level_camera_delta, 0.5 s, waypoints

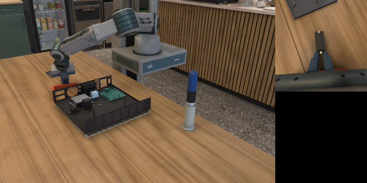R -383 525 1216, -11 88 46, 95 -4 30, 12. Base. Camera 1304, 0 43 90, 100 0 0

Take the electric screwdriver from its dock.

R525439478498489500504 B500500500
